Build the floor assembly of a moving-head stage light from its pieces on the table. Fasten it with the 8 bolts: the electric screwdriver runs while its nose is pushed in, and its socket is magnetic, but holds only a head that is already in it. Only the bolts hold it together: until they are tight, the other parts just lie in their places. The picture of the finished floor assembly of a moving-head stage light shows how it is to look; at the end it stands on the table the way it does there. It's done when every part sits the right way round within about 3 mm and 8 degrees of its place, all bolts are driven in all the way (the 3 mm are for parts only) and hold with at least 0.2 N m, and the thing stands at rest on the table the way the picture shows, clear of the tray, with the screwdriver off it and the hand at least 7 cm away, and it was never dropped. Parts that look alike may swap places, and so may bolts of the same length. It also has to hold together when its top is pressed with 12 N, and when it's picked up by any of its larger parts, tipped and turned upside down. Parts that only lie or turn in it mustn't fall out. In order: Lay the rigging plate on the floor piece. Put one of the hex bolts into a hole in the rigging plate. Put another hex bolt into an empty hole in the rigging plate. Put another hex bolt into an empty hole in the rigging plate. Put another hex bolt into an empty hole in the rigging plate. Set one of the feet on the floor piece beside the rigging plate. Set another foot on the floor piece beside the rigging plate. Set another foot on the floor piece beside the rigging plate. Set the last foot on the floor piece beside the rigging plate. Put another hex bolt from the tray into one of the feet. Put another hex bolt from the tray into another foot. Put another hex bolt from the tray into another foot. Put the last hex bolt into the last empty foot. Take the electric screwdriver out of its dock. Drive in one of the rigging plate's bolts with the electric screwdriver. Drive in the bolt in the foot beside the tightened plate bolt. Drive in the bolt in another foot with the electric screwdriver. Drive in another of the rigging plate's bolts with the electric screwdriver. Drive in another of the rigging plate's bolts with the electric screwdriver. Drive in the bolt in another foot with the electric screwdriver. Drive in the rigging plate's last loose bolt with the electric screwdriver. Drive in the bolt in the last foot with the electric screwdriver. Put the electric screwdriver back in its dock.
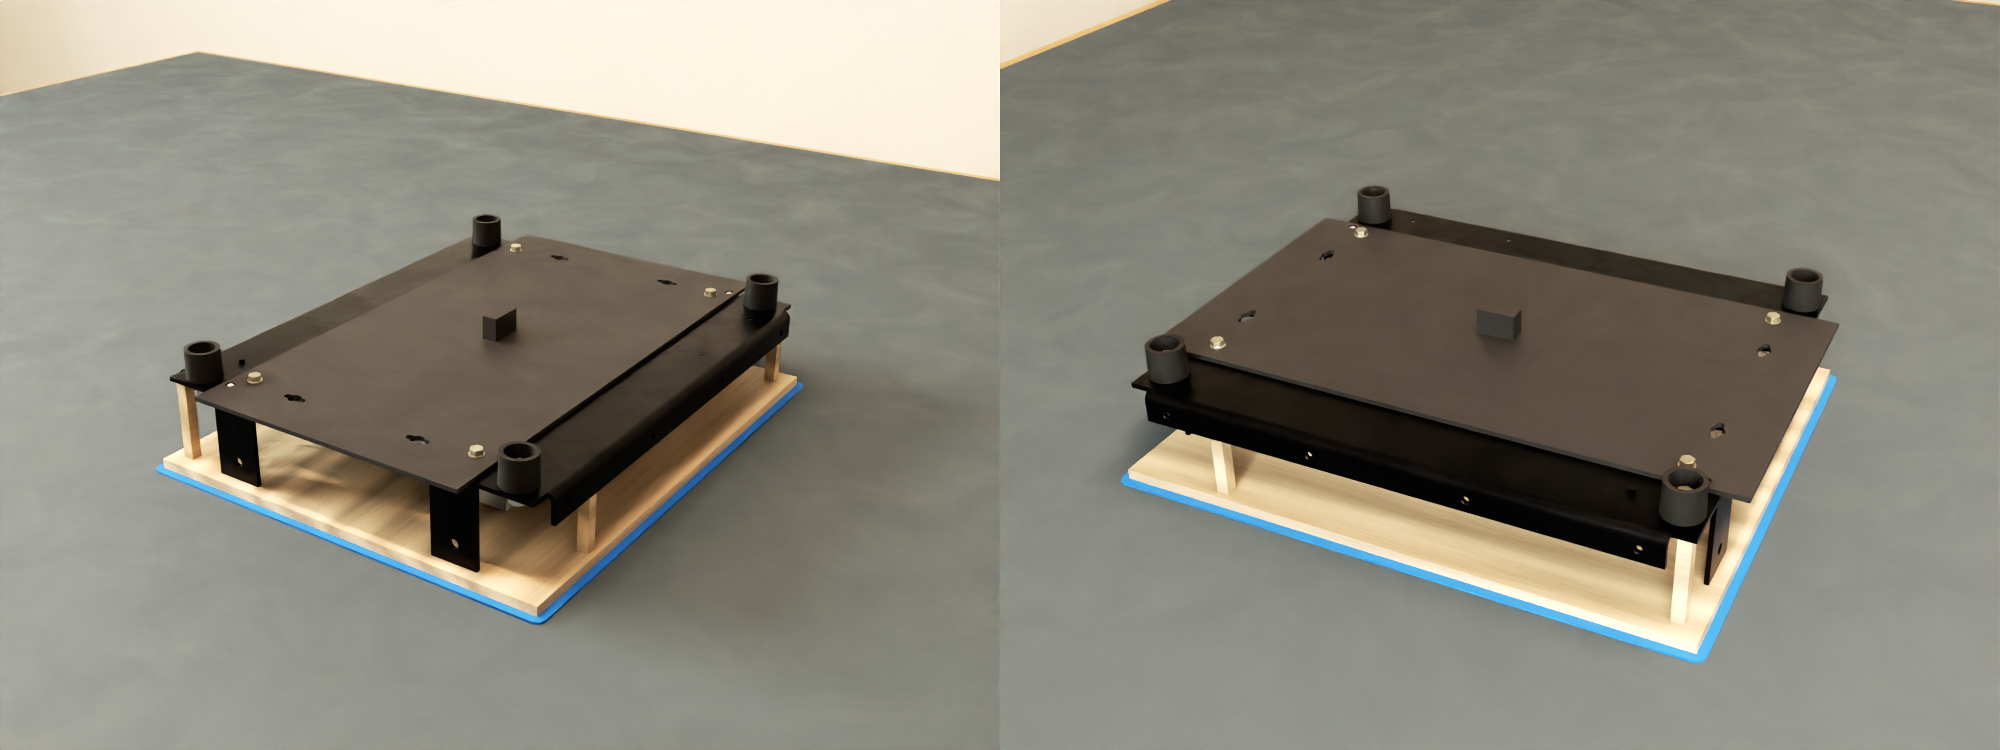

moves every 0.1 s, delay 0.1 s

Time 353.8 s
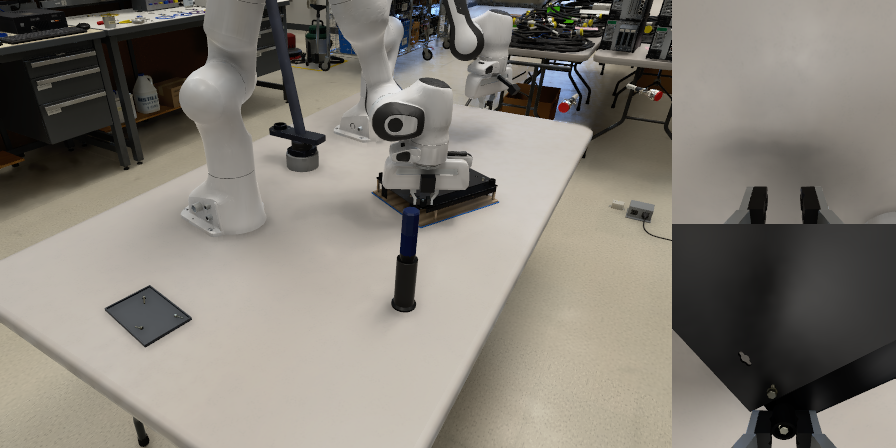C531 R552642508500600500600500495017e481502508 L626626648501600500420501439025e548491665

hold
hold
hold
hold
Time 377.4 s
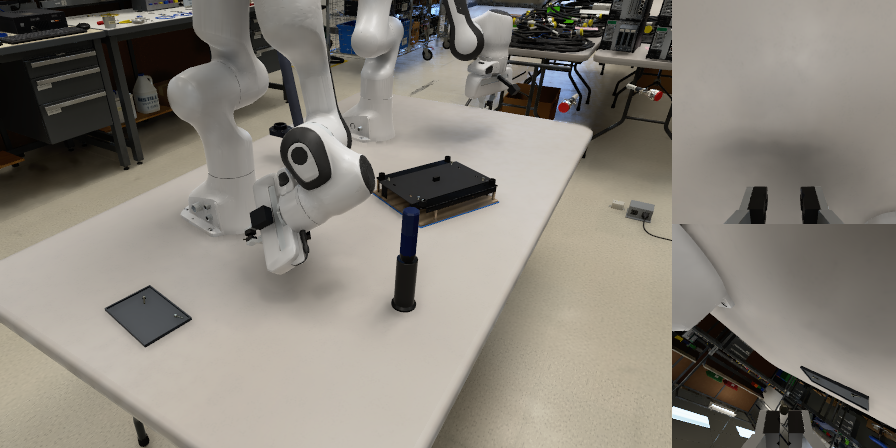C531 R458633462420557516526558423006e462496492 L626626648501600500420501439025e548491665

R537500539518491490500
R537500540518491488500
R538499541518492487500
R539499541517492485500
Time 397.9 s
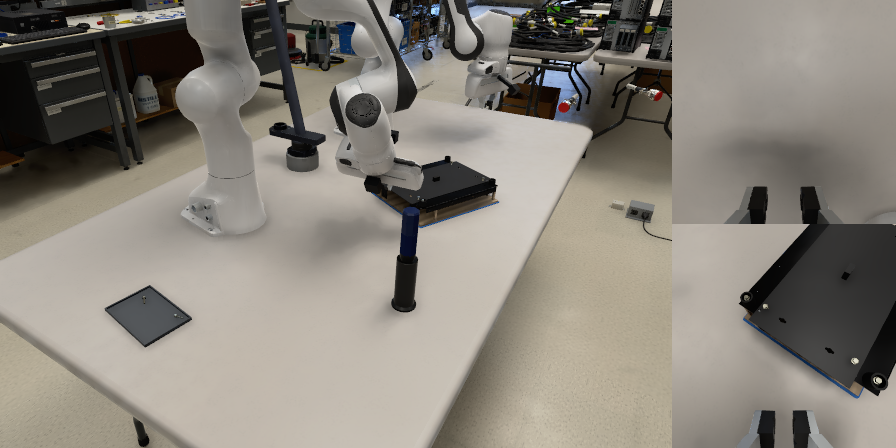C531 R528633510524581553586508449013e460493508 L626626648501600500420501439025e548491665

R492502467509526508500
R492501468509525508500
R492500467510525508500
R490500467511525509500
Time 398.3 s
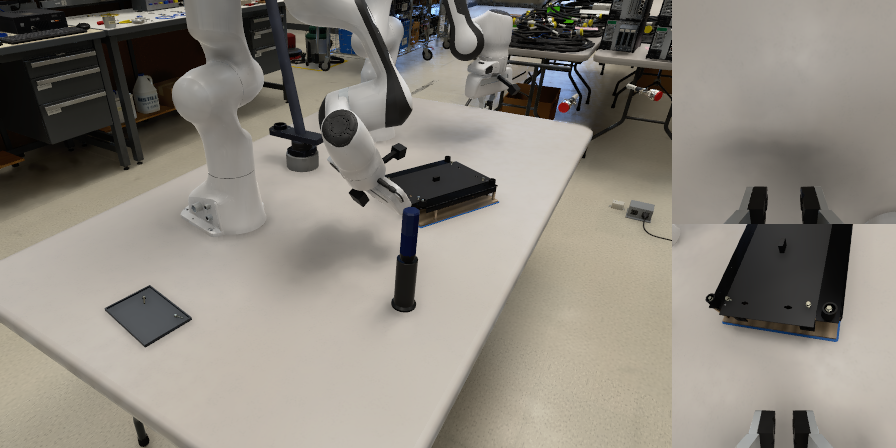C531 R524633496535577553559526423013e459493504 L626626648501600500420501439025e548491665

R488501467511525509500
R487501468512524509500
R487501469512524509500
R486501470512524509500
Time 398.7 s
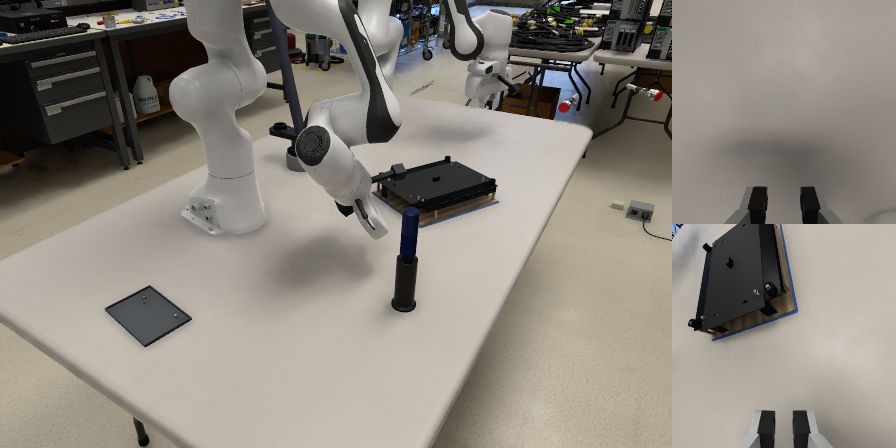C531 R519633483544573552524546415013e458494499 L626626648501600500420501439025e548491665

R485501470513524509500
R484501470513523509500
R483502471513523509500
R481502472514523509500
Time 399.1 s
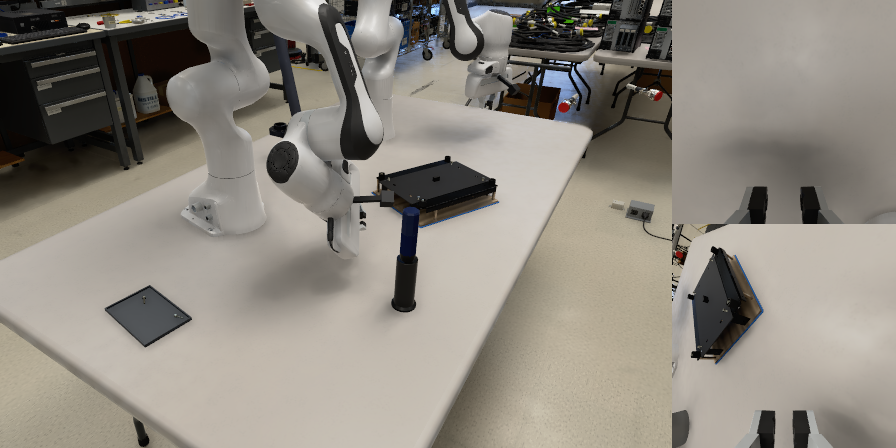C531 R512634470552570549488563423013e457495494 L626626648501600500420501439025e548491665

R480502472514523509500
R480500472514523509500
R479500473514522509500
R478501474515522508500
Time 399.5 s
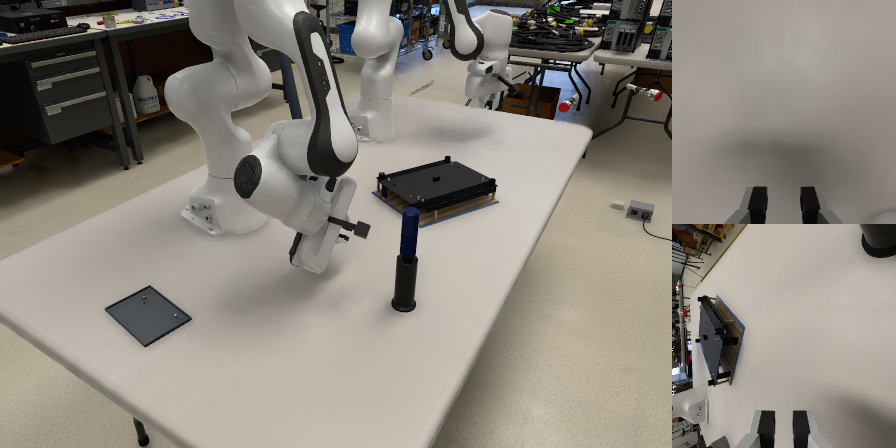C531 R504634459559567545456573448013e455495489 L626626648501600500420501439025e548491665

R476502475515523508500
R475502476515523508500
R474502477515522508500
R473502478516522508500
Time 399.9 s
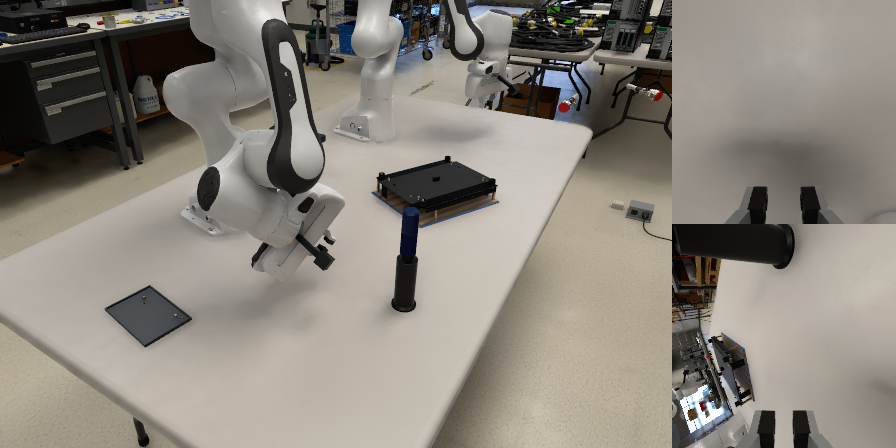C531 R493635449565565539436575484013e454497485 L626626648501600500420501439025e548491665

R472501478516522507500
R472501480516522507500
R471501481516522507500
R470501482516523506500
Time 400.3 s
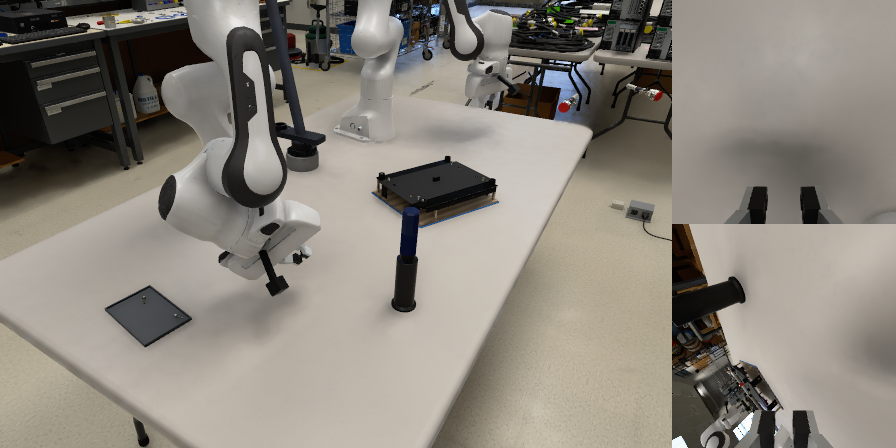C531 R481635440570564532429567524013e451498481 L626626648501600500420501439025e548491665

R468502482516523506500e498504490
R468503484516522505500
R468502484516522505500
R467501484516523504500
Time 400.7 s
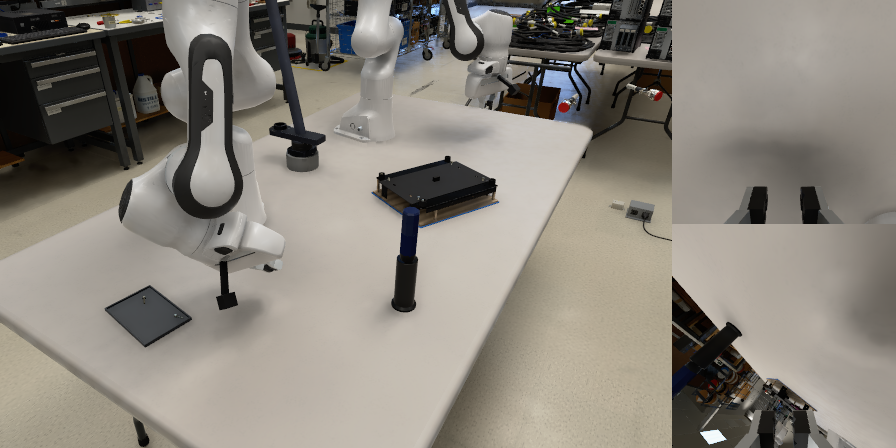C531 R468636433574563523439551561013e449499477 L626626648501600500420501439025e548491665

R467500485516523503500
R466502487516523503500
R466502488516523502500
R466503489516523502500
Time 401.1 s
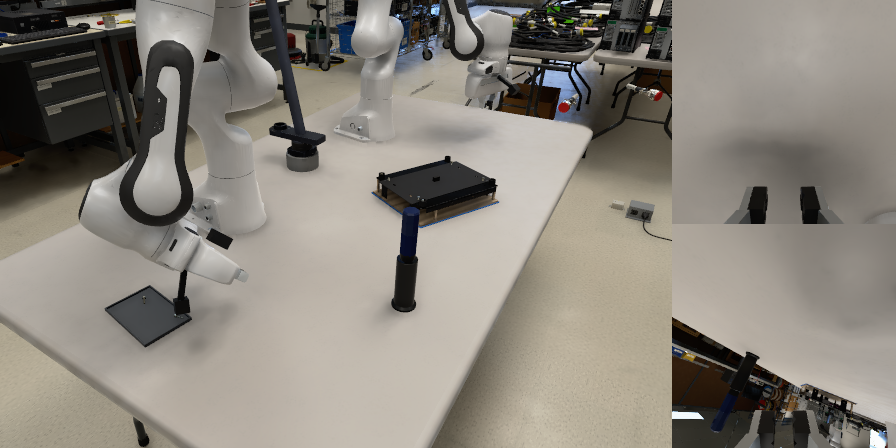C531 R454637428578562511463530588013e447501472 L626626648501600500420501439025e548491665

R466505490516523501500
R463507490516523500500
R458510489515522499500
R460514491511517499500
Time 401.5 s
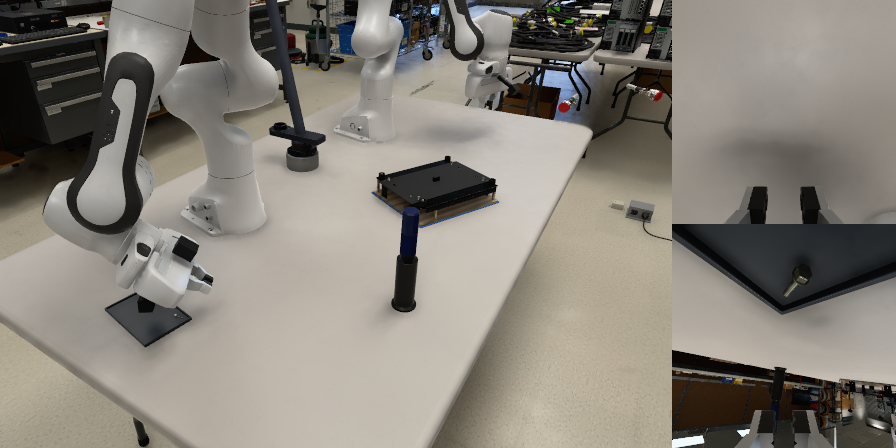C531 R438639423579561500495507600013e444506465 L626626648501600500420501439025e548491665

R466518493507512499500
R477518496504507499500
R485518498
R492515499500501500500
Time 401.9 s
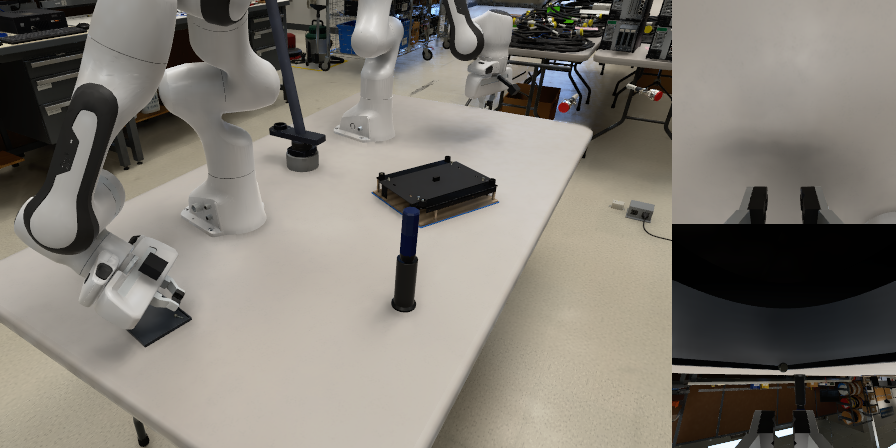C531 R427647421580560495507500600013e442514455 L626626648501600500420501439025e548491665

R497513500
R499507500
hold
R500500500500500500500
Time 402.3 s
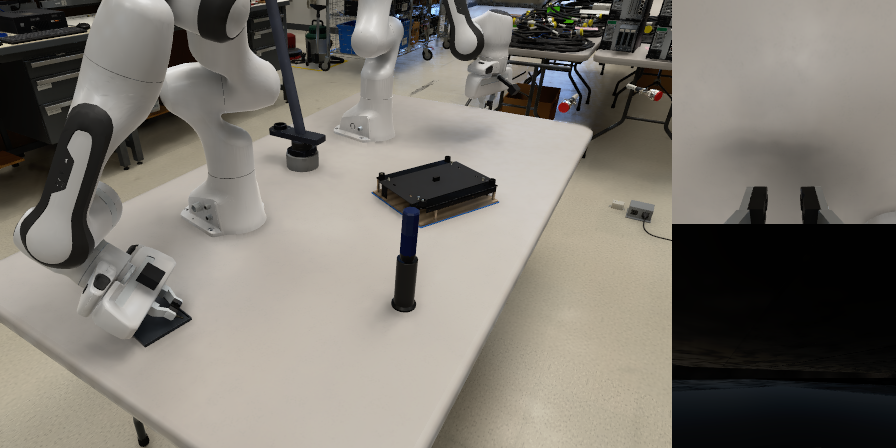C531 R426650421580560494507500600013e441517452 L626626648501600500420501439025e548491665

R500500500
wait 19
R501502500
R501504500
R500504499
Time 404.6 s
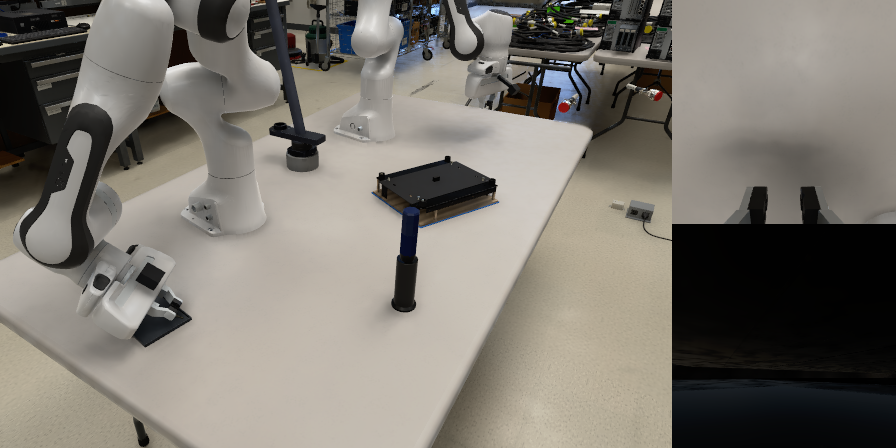C531 R426651421580560495507500600013e441518452 L626626648501600500420501439025e548491665

R500503499
R500501499
R500500499
R499499498
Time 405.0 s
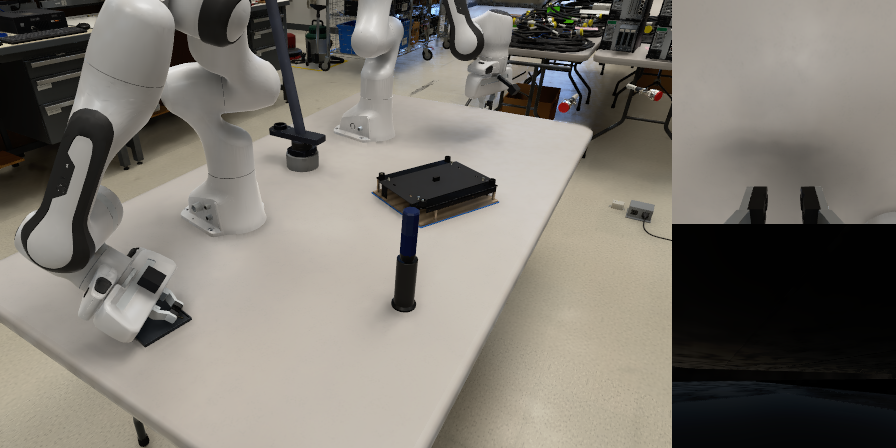C531 R426652421580560495507500600013e441518451 L626626648501600500420501439025e548491665

hold
hold
hold
hold
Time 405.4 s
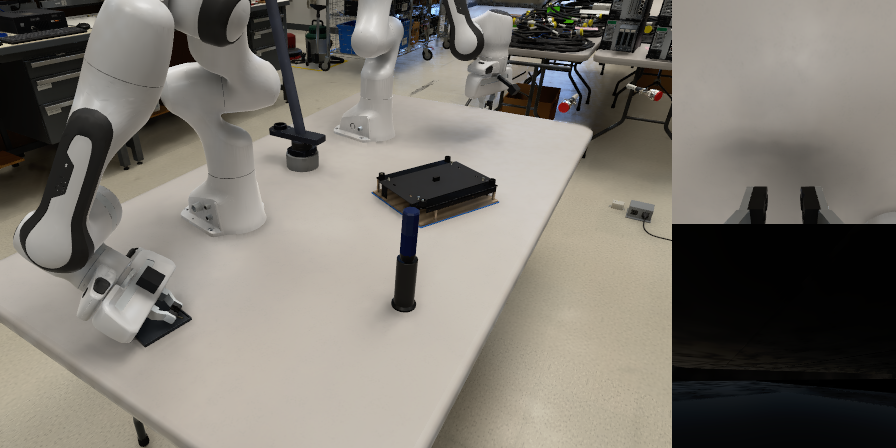C531 R426652420580560495507500600013e441518451 L626626648501600500420501439025e548491665

hold
hold
hold
hold
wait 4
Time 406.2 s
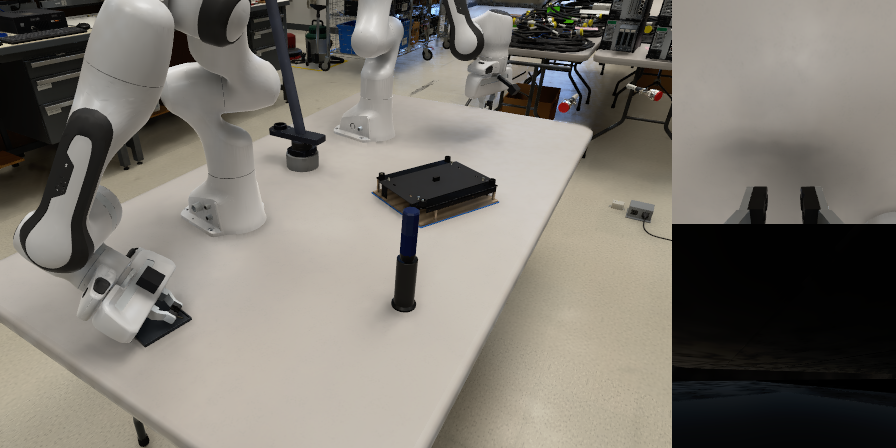C531 R426652420580560495507500600013e441518451 L626626648501600500420501439025e548491665

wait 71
R500501500
R499501500
R499502501
hold
hold
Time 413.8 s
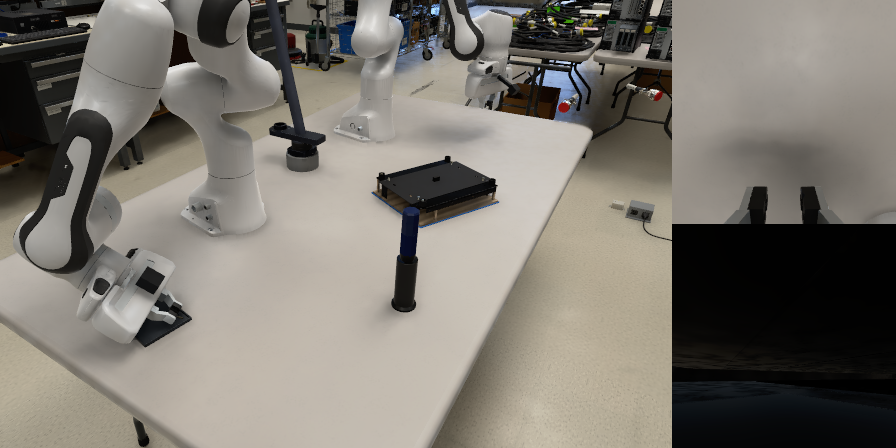C531 R426652421580560495507500600013e441519451 L626626648501600500420501439025e548491665

hold
R500501500500500500487
hold
hold
hold
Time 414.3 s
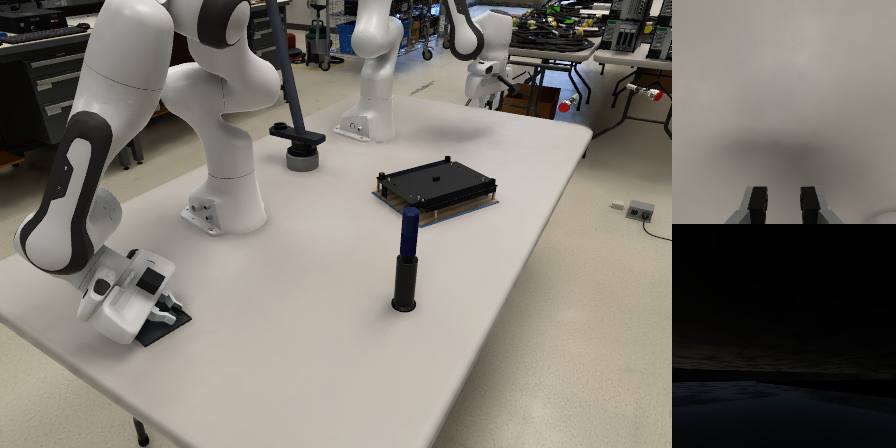C531 R426652421580560495507500600006e441519451 L626626648501600500420501439025e548491665

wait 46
R500498500
R500492500
R502485500
R506479502499499501500
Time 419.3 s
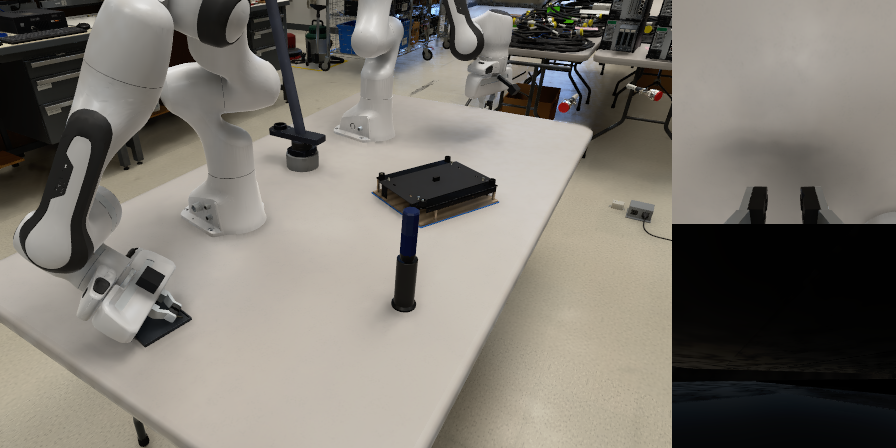C531 R426650421580560494507500600006e441516453 L626626648501600500420501439025e548491665

R513476505499497502500
R526475508497495504500
R538477512494491506500
R547483516491486508500
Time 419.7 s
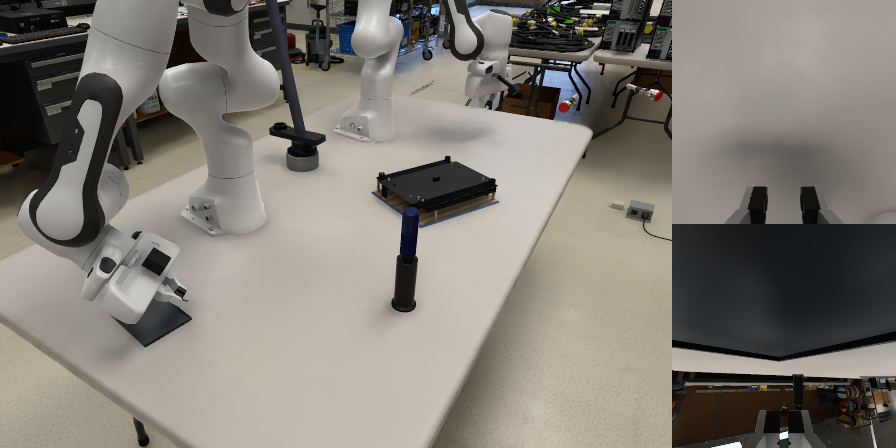C531 R433640423578563496502503600006e443504467 L626625648501600500421501439025e548491665

R550488519490482510500
R551493519488479511500
R549495517487477512500
R550499518487475511500
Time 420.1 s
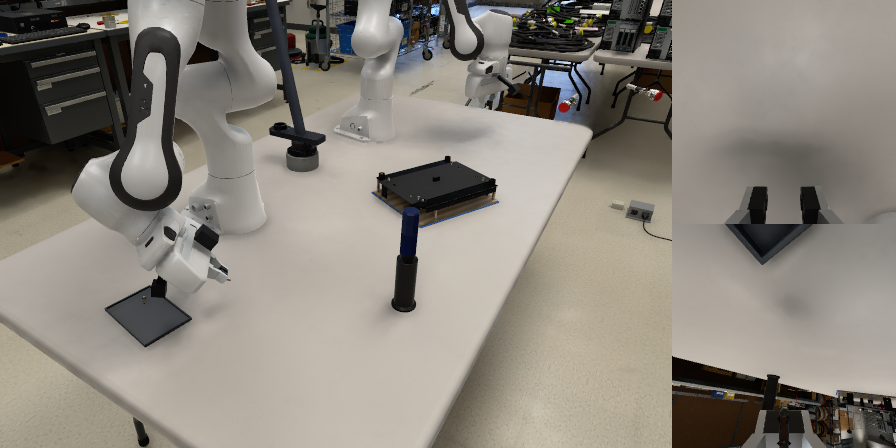C531 R454636430568573504475518595006e443495484 L626625648501600500421501439025e548491665

R550500519488474509500
R551500521489474507500
R550498522489474506500
R550498524489473505500
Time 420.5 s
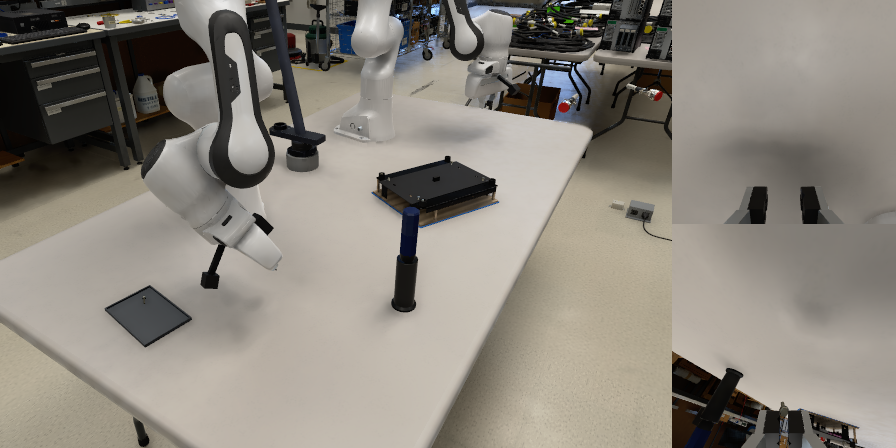C531 R475636438555583514439528575006e446493492 L626625648501600500420501439025e548491665

R549498524489473504500
R548498524490473502500
R547497525491473501500
R546497526491472500500
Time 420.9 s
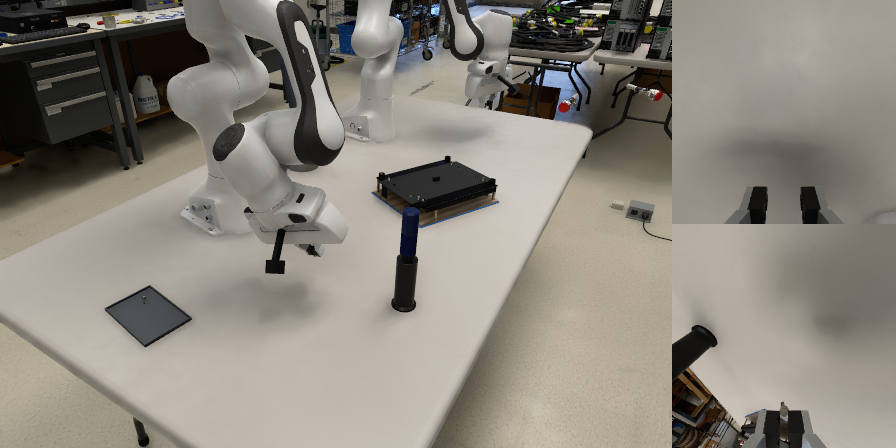C531 R495635448543588520415533540006e452493496 L626625648501600500420501439025e548491665

R547497527491472499500
R546497528491473498500
R546497528491473497500
R545498530492472496500
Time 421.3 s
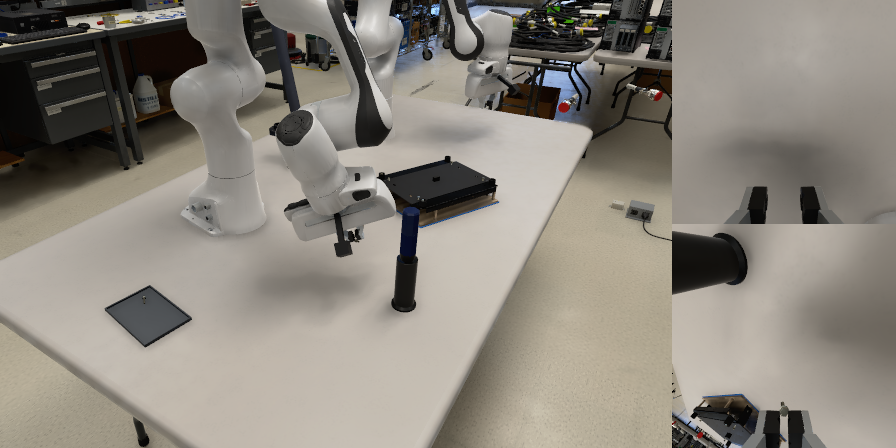C531 R515633460535590524407536499006e458494499 L626625648501600500420501439025e548491665

R545499531492472495500
R545499532491473494500
R545500532491473493500
R544500532491473493500
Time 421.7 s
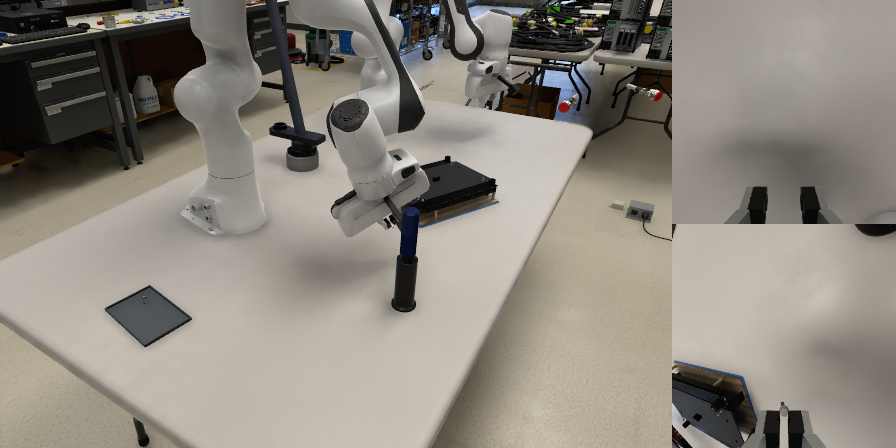C531 R534633473531591526419540457006e466496502 L626625648501600500420501439025e548491665

R542500532491474492500
R541500534490474492500
R540500535490475491500
R539500534489475491500e519509513
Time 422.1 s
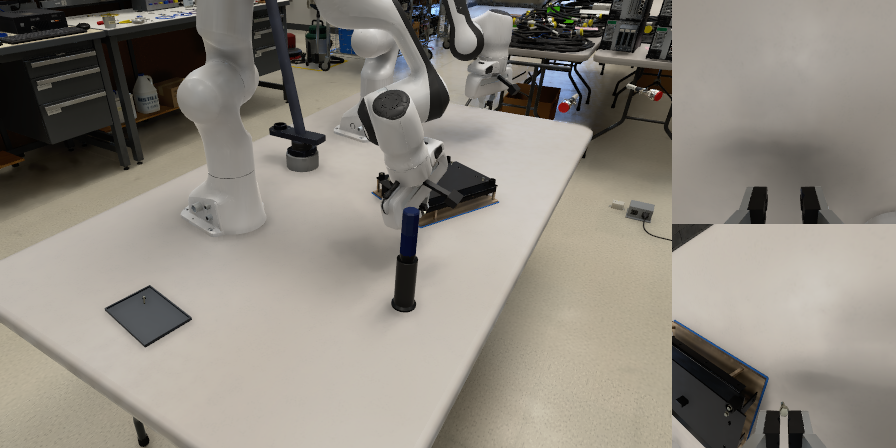C531 R551633486530592525447538424006e474499506 L626625648501600500420501439025e548491665

R537500533489475490500
R537499534488475490500
R537498534488476490500
R537498535487476490500
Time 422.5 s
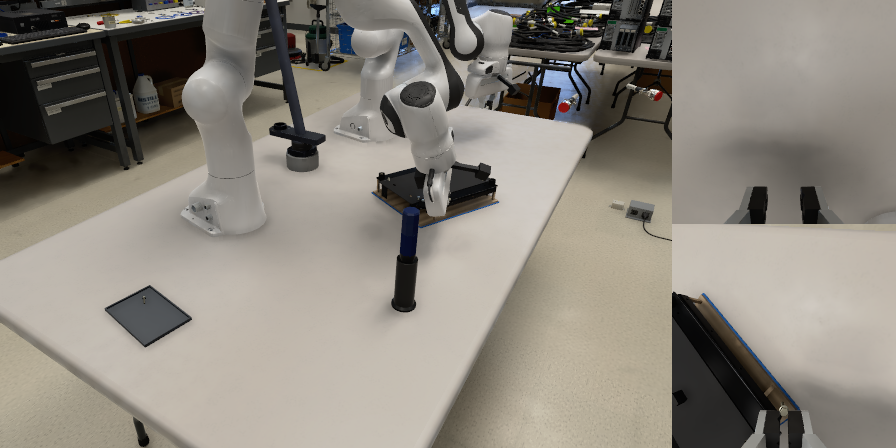C531 R567633501534591522484529406006e482503511 L626625648501600500420501439025e548491665

R537498534487477489500
R537498536486478489500
R538497537486479489500
R538496540487481491500
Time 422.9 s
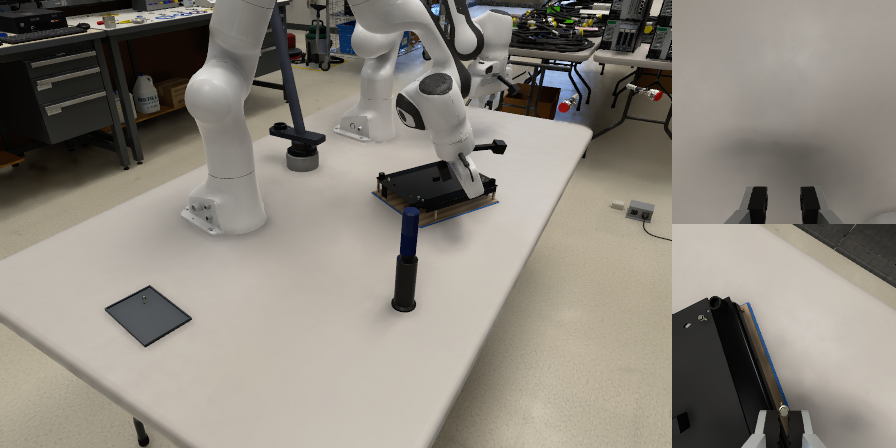C531 R583633516540590517520509403006e490509515 L626625648501600500420501439025e548491665

R536497539489485492500
R531500534492490494500
R525504526495495496500
R518506518498498497500
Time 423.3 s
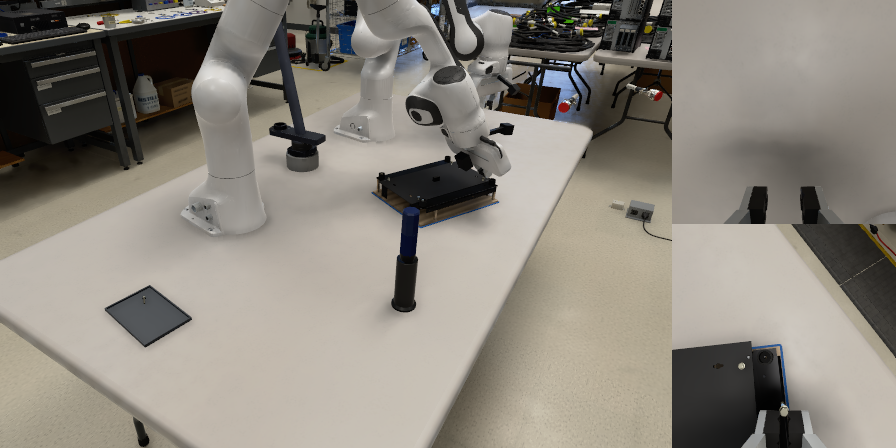C531 R597632531545588513540493408006e495515525 L626625648501600500420501439025e548491665

R511508513499499498500
R506510506
R502511503
R500510500
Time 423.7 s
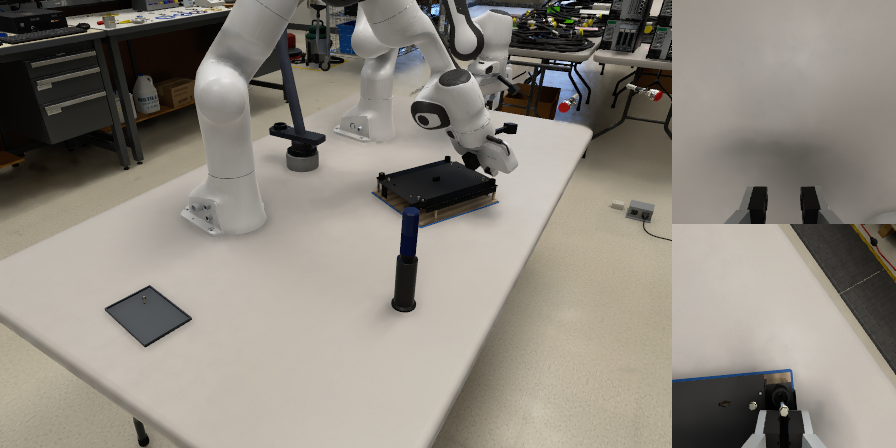C531 R601636536547588512541491409006e499520526 L626625648501600500420501439025e548491665

R500507500
hold
hold
hold
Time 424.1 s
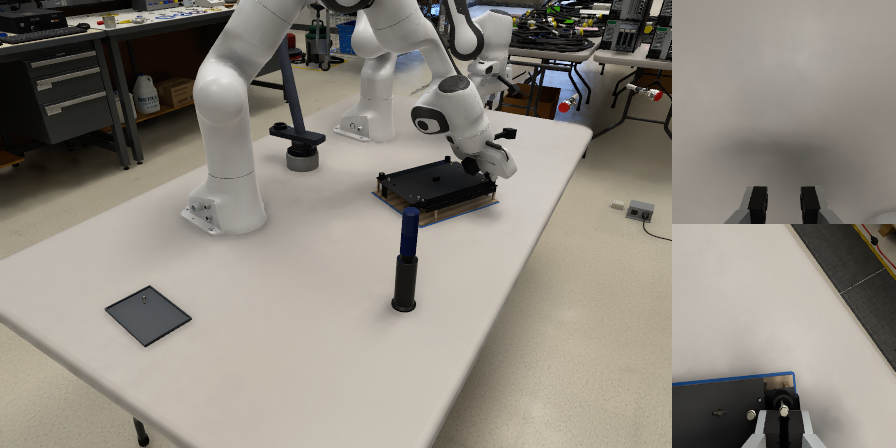C531 R601638536547588512541491409006e500521525 L626626648501600500420501439025e548491665

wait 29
R500501501
R501502500
hold
hold
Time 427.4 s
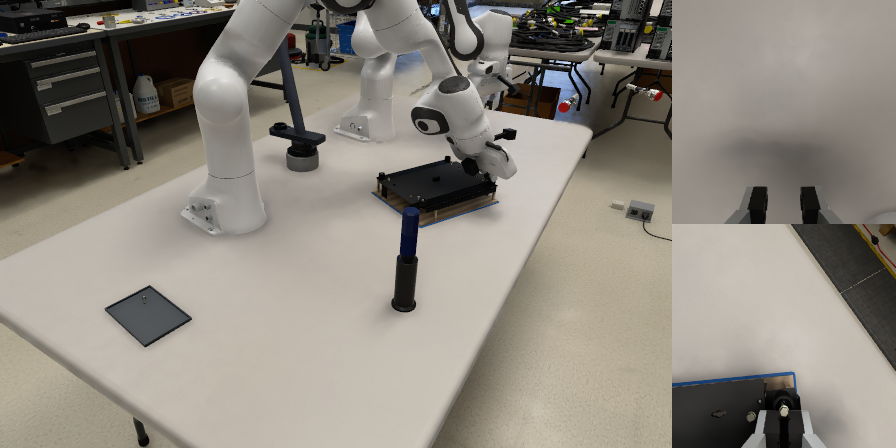C531 R601639536547588512541491409006e500521525 L626626648501600500420501439025e548491665

R500500500
hold
hold
hold
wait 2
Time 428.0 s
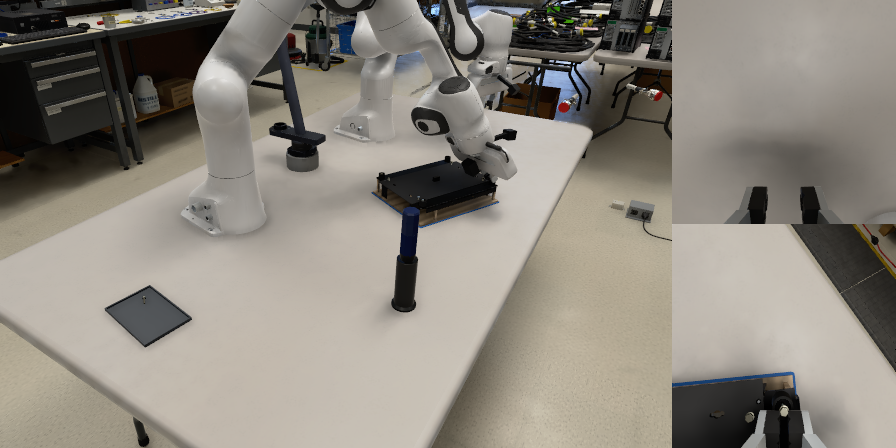C531 R601639536547588512541491409006e500521525 L626626648501600500420501439025e548491665

hold
hold
hold
hold
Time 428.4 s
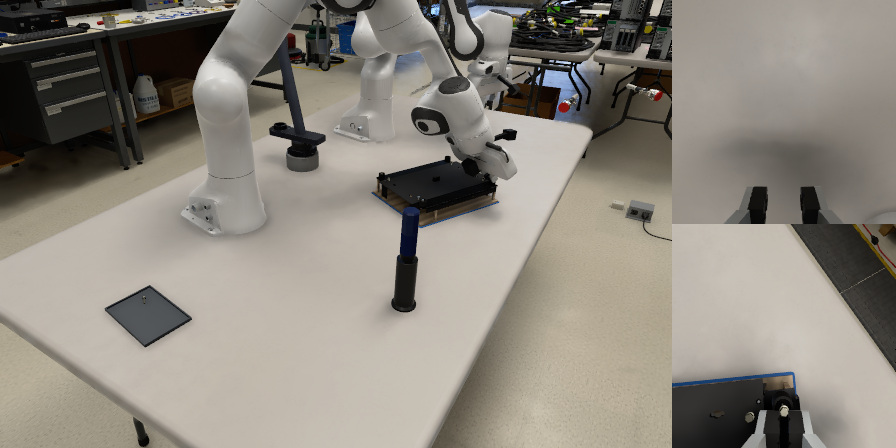C531 R601639536547588512541491409006e500521525 L626626648501600500420501439025e548491665

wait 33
R500500501500499500514
R500500501500499500507
hold
hold
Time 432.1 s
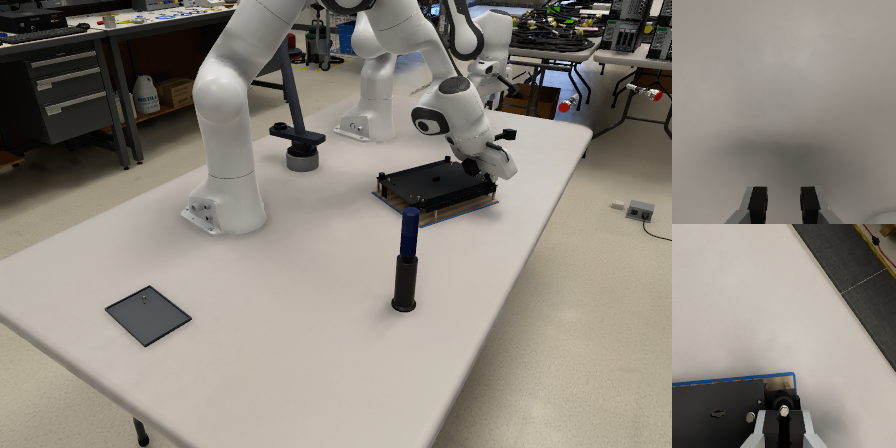C531 R601639536547588513542491410013e501521525 L626626648501600500420501439025e548491665

hold
hold
hold
hold
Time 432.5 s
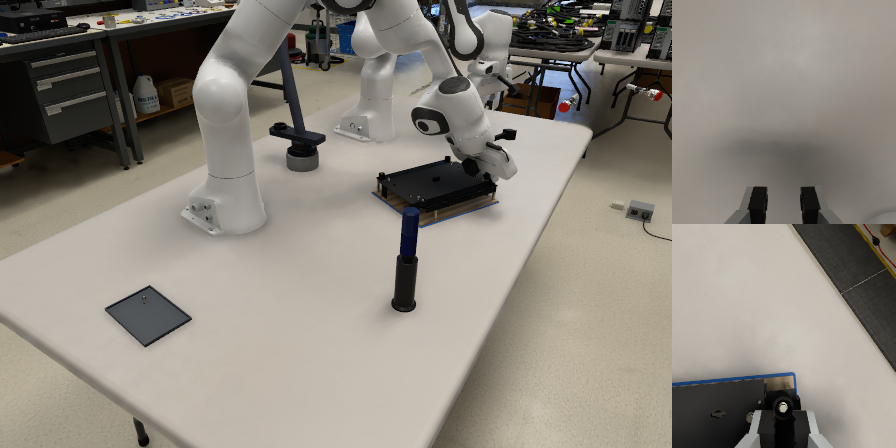C531 R601639536547588513542491410013e501521525 L626626648501600500420501439025e548491665

hold
hold
hold
hold
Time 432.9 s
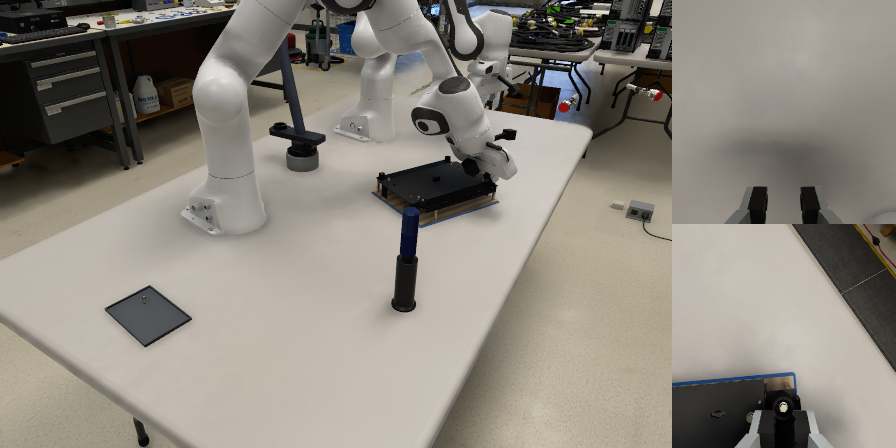C531 R601639536547588513542491410013e501521525 L626626648501600500420501439025e548491665

hold
hold
hold
hold
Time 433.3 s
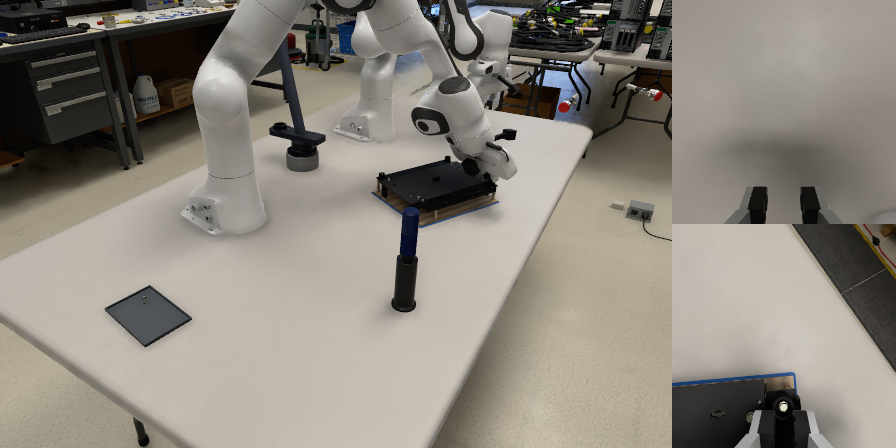C531 R601639536547588513542491410013e501521525 L626626648501600500420501439025e548491665

hold
hold
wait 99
R500497499
R500489499
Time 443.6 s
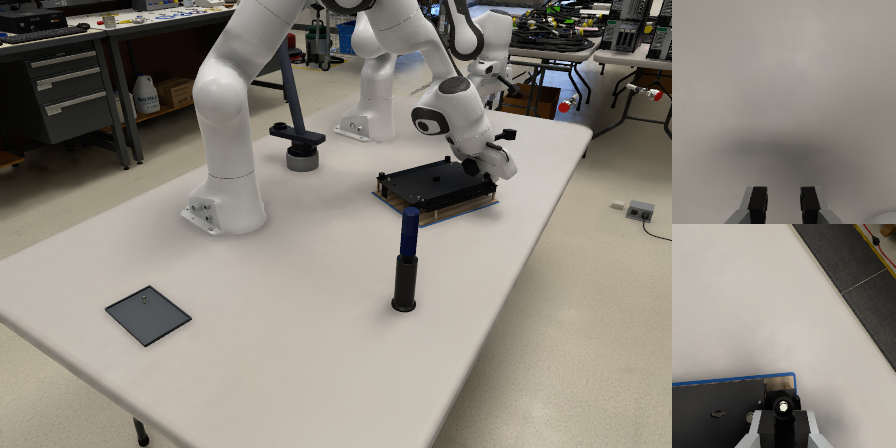C531 R601639536547588513542491410013e500521525 L626626648501600500420501439025e548491665

R501481498500501500500
R501476496e485486511
R500472489500502501500
R498468482501504501500
